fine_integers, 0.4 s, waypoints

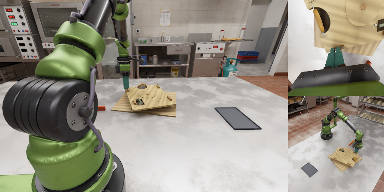R 500 -46 59, 0 -1 -100, -99 -13 0, 5. Camera -174 -122 314, 90 -2 -43, -3 -100 -1
50006,-4588,5859,23627,-20675,86,532

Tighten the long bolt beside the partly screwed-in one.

50354,-4640,5809,16213,-26950,93,654
